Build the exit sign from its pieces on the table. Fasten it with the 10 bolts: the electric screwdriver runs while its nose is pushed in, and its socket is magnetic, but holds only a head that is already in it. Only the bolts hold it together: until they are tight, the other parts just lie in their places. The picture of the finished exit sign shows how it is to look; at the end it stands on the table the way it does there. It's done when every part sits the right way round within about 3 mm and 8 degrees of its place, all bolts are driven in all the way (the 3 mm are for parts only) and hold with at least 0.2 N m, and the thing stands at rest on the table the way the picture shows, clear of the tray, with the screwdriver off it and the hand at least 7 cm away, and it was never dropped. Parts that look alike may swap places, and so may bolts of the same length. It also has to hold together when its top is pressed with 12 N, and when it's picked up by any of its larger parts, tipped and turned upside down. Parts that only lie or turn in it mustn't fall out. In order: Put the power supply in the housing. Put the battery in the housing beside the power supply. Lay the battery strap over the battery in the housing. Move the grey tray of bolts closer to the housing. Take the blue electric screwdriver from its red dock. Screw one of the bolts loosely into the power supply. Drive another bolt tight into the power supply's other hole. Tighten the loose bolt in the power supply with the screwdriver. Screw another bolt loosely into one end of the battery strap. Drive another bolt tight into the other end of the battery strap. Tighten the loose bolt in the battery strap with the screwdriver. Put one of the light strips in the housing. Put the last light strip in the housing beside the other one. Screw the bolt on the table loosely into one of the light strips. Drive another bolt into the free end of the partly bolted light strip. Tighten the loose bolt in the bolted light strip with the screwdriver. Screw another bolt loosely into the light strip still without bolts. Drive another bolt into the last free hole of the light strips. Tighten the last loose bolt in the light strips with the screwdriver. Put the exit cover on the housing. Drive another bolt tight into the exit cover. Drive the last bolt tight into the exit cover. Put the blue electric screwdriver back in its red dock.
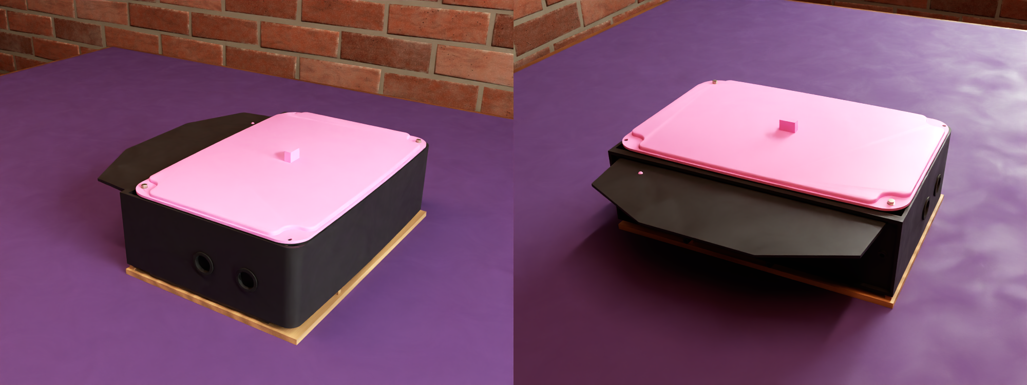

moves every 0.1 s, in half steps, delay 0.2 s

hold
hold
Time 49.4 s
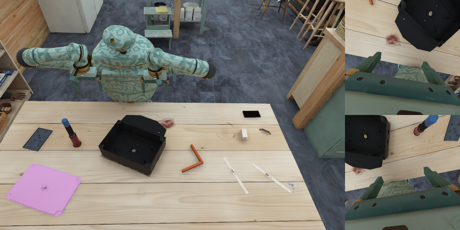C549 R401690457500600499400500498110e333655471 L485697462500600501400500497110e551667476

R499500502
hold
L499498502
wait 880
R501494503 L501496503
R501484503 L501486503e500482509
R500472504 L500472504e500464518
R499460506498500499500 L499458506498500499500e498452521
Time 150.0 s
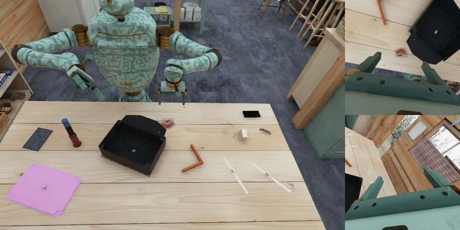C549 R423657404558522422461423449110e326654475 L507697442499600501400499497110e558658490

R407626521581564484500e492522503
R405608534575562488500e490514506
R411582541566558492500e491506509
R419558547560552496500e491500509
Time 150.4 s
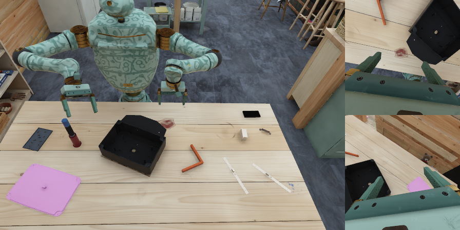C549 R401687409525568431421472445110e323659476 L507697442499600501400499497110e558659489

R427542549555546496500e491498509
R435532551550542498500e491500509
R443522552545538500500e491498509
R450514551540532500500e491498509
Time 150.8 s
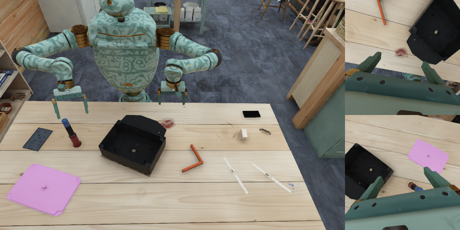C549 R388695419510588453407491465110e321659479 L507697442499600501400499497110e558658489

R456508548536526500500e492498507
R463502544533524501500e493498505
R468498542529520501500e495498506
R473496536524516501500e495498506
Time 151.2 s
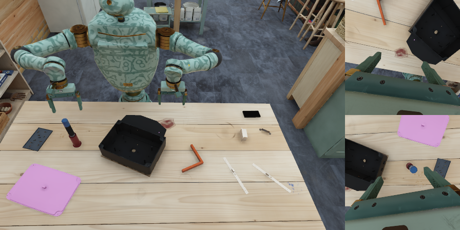C549 R378698430503597477401499484110e319659481 L507697442499600501400499497110e558659489

R477496533521514502500
R480496526519510503500e496498503
R483494521514508503500
R488496516511506501500e499502502
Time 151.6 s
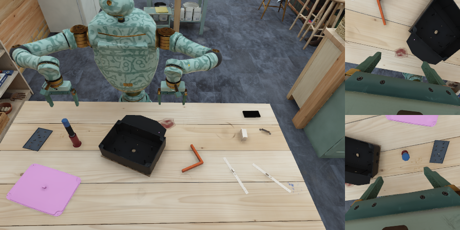C549 R373697437501600492400500494110e317659483 L507697442499600501400499497110e558658489

R491496513509504500500
R496498509
R498498504502502501500
hold
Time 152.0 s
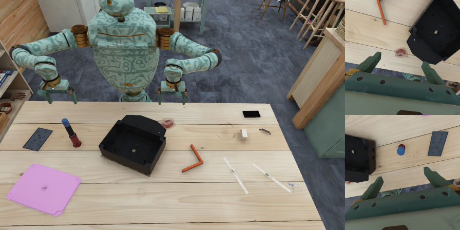C549 R371696439500600499400500498110e317659483 L507697442499600501400499497110e558658489

hold
hold
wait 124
B500504502
B502514508
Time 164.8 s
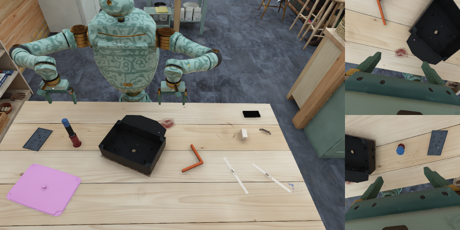C549 R371696439500600499400500498110e317658483 L507697442499600501400499497110e558658489

B504528515
B504540522
B505547526
B505550528
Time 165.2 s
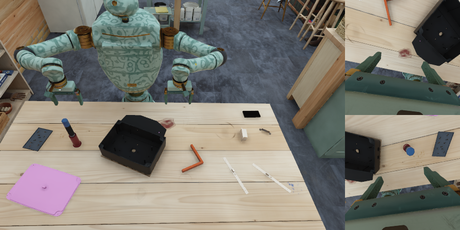C549 R391696435500600499400500493110e331658477 L527697445499600501400499491110e572658494

B505548526
B505541522
B503530516
B502516509
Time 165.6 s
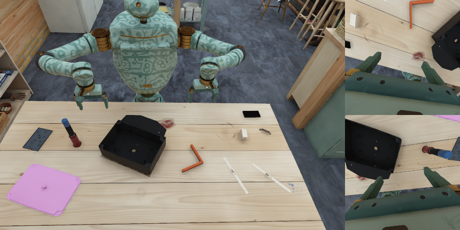C549 R420696431500600499401500486110e358658468 L555697450499600501401499484110e597658503

B502511506
B504518510
B508532517
B511544524
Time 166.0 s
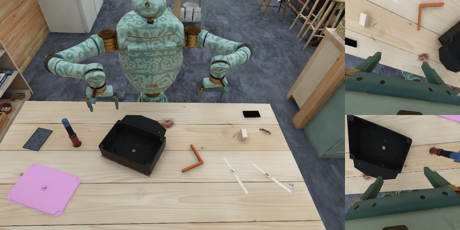C549 R429696429501600499401501483110e368658465 L563696453500600501402500481110e606658507

B512550528
B512550528
B511545525
B508535520
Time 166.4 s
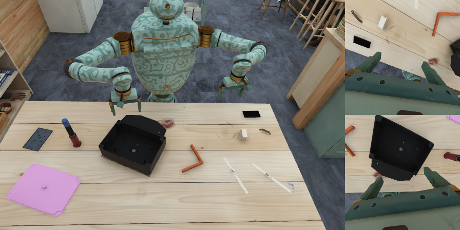C549 R460696425500600499403500476110e397658455 L591697458499600501403499474110e630658516

B505522512
hold
hold
hold
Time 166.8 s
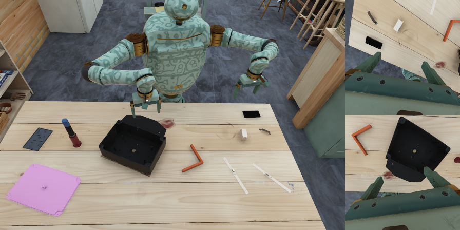C549 R476696424500600499404499472110e411658452 L606697463499600500404499470110e642658522

hold
hold
hold
hold
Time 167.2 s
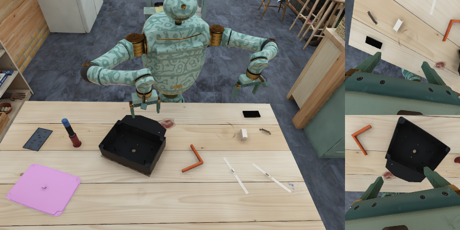C549 R475696424500600499404500472110e411658452 L605697463499600501404499470110e642658522

hold
hold
hold
hold
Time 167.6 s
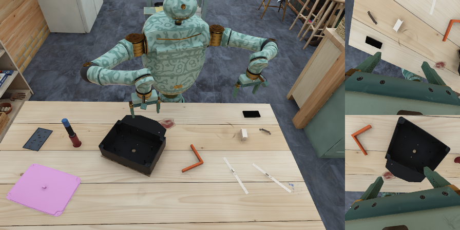C549 R475696424500600499404500472110e411658452 L605697462499600501404499470110e642658522

hold
hold
hold
hold
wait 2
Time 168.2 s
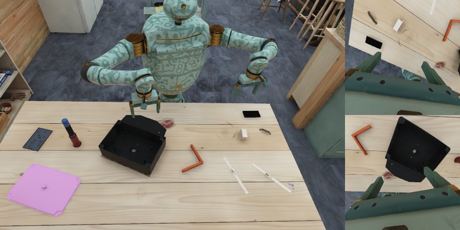C549 R474696424500600499404500472110e411658452 L605697462499600500405499470110e642658522

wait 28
L500502500500498500500
L505522494500486500500
L513548486500470500494
L522572477500456500500
L527588473498446499497
L527596473498440499500
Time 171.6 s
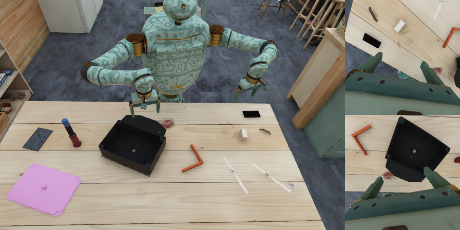C549 R474696424500600499404500472110e411658452 L608709459499600501415500447100e642663521

L527600473498438499496
L528600471496440498500
L528596469496440498497
L528594471496438498500
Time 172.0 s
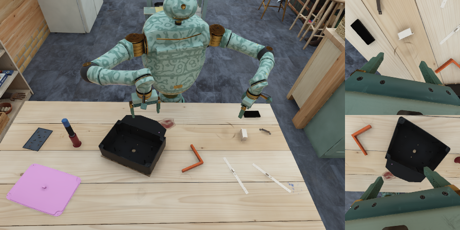C549 R474696424500600499404500472110e411658452 L614731453499600500448500415093e640672520

L524592474496440498500
L519576480498452499500
L512556486498464499500
L505530494496480498500
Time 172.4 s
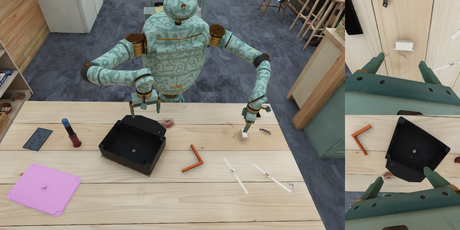C549 R475696424500600499404500472110e411658452 L618750448500600500486500401094e636680516

L503510499498494499503
L500500500
L500498500500500500495
L500498500
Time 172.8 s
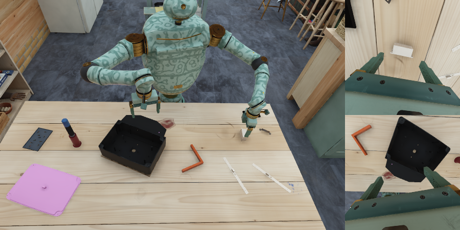C549 R474696424500600499404500472110e411658452 L619752447500600500491500400097e635682515

hold
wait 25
L499504502
L496518503
L496534503501500498500
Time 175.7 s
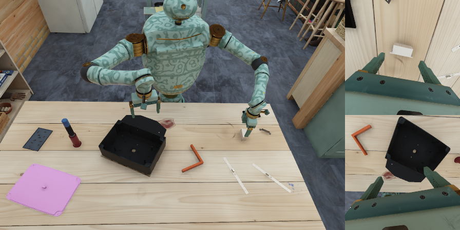C549 R474696424500600499404500472110e411658452 L619753447501600500491500400091e635682515

L496542503
L498544504
L499538502
L499530502
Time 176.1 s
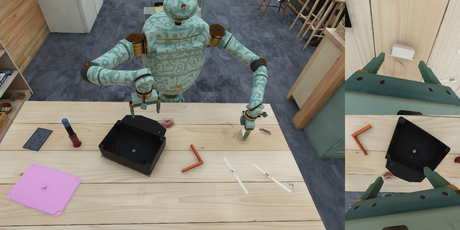C549 R474696424500600499404500472110e411658452 L618761448501600500491500400091e633686515

L499522502
L499514502
L499506502
hold
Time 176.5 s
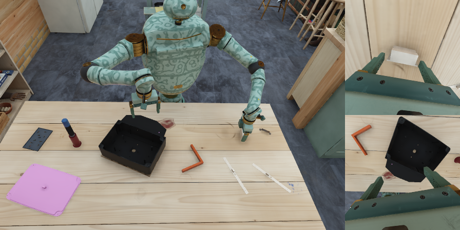C549 R474696424500600499404500472110e411658452 L618767448501600500491500400091e632689514

L499498502500500500460
L500498500500500500460
L500498500500500500460
L500500500500500500490
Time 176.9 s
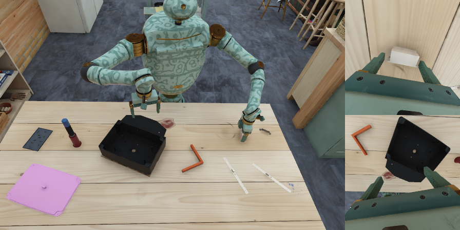C549 R474696424500600499404500472110e411658452 L618767448501600500491500400075e632689514

L500500500500500500490
L500500500498500499490
hold
L499500502500500500500
hold
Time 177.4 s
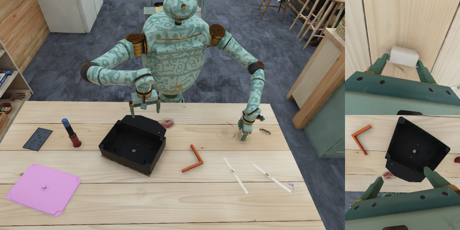C549 R474696424500600499404500472110e411658452 L618767448502600500492500400075e632689514

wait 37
L500496500
L500484500
L497468501499504502500
L481450502498518504500
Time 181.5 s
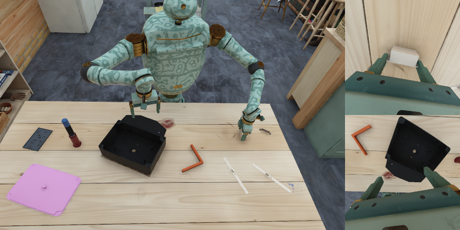C549 R475696424500600499404500472110e411658452 L618766448502600500491500400075e632689515

L461440503496534507500
L441438502495552511500
L427440504494568513500
L420442503491574513500
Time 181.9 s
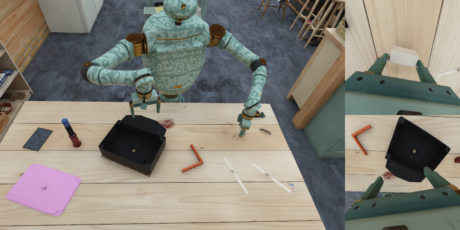C549 R474696424500600499404500472110e411658452 L610754448496600497467496406075e635684516

L418442504488576514500
L418440504485576513500
R505498503502500496493 L418440504483574512500
R525496512507498486500 L418444504481574511500
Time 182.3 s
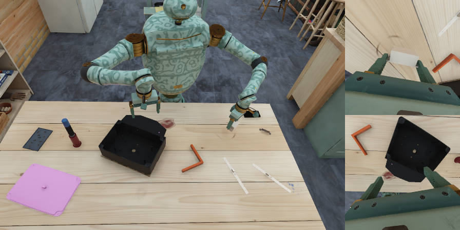C549 R475696424501600499404500472110e411658452 L591740449483598493419482445075e635682516

R548496521513496473487 L420446505479574510500
R571494528520494463500 L420444508475572510500
R585490535525494454488 L421442506473570509500e487510485
R593490537525494450500 L421444506473570509500
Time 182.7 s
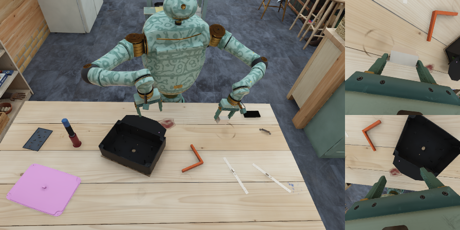C549 R487695429522597512408525470081e412662451 L573728450471595489404471500075e634682513

R593490537525494450489 L421444506471570506500
R591486538523494449500 L421442506466568506500
R590484540523494449490e520566501 L421440506466566506500
R589488541522496451500 L421442506464566505500
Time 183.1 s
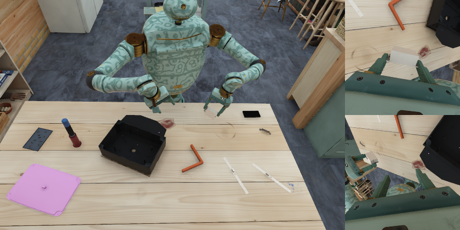C549 R507692437555578529426562474060e416671450 L555715450460590485421473555075e630684508

R585496540520498454497 L424446505462562504500
R575506537514498467500 L440458504470548503500
R564514534508498479500 L461470503479534503500
R545518527503500490500 L481482502487518503500
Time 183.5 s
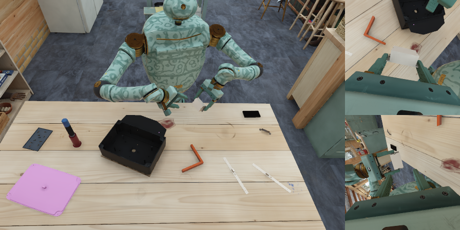C549 R525693445573556540447583481057e422685450 L540704451451585482451490587075e623684501

R527516518
R513510511
hold
hold
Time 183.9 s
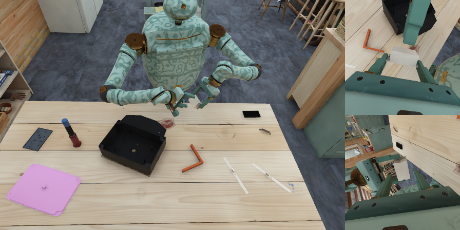C549 R530696448575554540449584482057e426690450 L539703451449584482456493589075e622685500

R500498500
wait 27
R503502504
R510506507501500498500
R517510511
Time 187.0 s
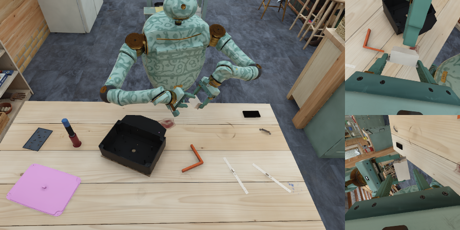C549 R530696448575554540449584482057e426690450 L539703451449584482456492589075e622685500

R522514515501500498500
R523516516503502499500
R520514514
R515510510
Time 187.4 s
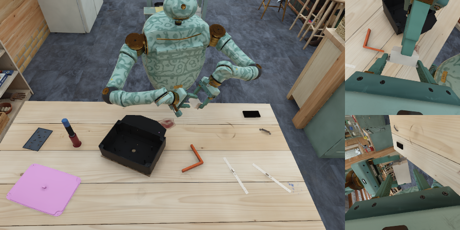C549 R535699450575552540450585483057e429693450 L539703451449584482456492589075e622685500

R511508505
R507504504
hold
hold
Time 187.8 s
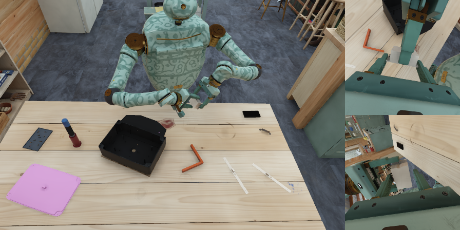C549 R538701452575552540450585484057e431694450 L539703451449584482456492589075e622685500

R499500502498500499460
R499500502498500499460
R500500500500500500461
hold
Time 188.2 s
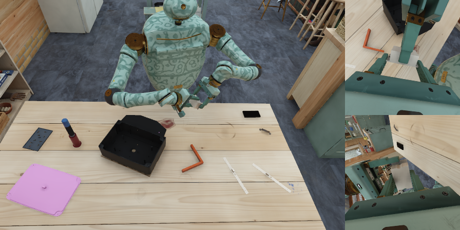C549 R538701452576552540450585483039e431694450 L539703451449584482456493589075e622685500

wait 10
L499498502500500500516
hold
hold
hold
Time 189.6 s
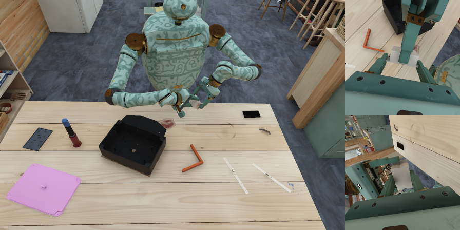C549 R538701452576552540450585483039e431694450 L539703451449584482456492589091e622685500

hold
L507488504
L518472509
L528454511
L536438513e523462511
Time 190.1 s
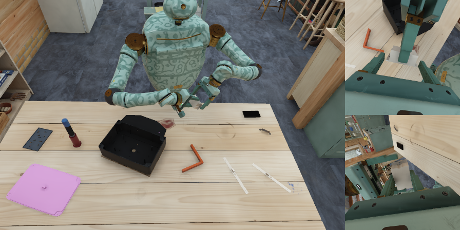C549 R538701452576552540450585483039e431694450 L540701452449584482456492589091e624683500

R499498502 L536440513
L528456511
L516474508
L505488503
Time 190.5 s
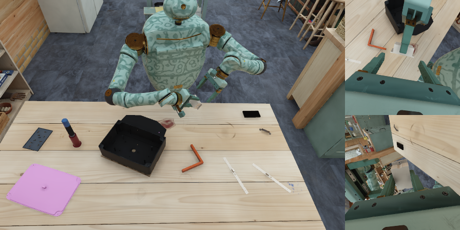C549 R538701452576552540450585483039e431694450 L548689454449584482456493589091e629675503

hold
hold
hold
hold
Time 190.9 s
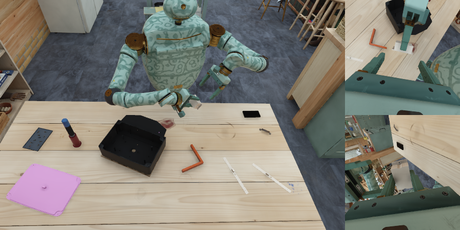C549 R538701452576552540450585483039e431694450 L549687455449584482456492589091e629674503

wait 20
R498500499 L504500502
R480512490492496503500 L522506506505494498500
R460530478482492509500 L545512513512486495500
R442546465474488516500 L568518520516478490500
R428556456468486520500 L586524524519472489500
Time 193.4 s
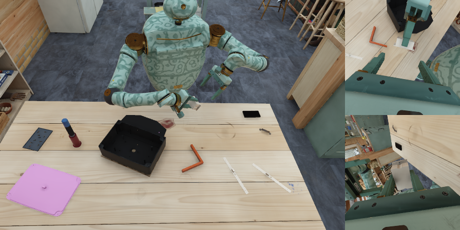C549 R532706448571559538447581474039e429693451 L556689456453587483449489585091e632673507

R421560452465482521500 L594524526521470488500
R417558452466480523500 L595524529521470488500
R416554450468480524500 L593524528520470487500
R416556445468480524500e479492507 L594524531519470485500
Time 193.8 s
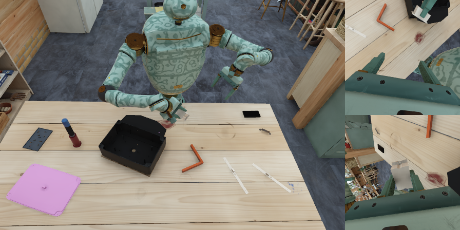C549 R514718438556578529441562448039e421690452 L576695462464592487430482569091e640669520

R415556447470478525500 L594522531517468484500
R414556449472476526500 L592522530516468486500
R415556447472476526500 L595524529516468486500
R417554446473476527500 L595524529514468485500
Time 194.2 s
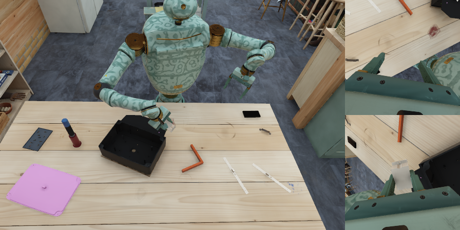C549 R498729428538590520442541430039e417688454 L595700468475596491416483551091e645665533

R416554448475476528500 L595522529512468484500
R414554449476474531500 L592522530511468483500
R415556451479474530500 L591520529511466483500
R421558457480476528500 L590520526509468482500
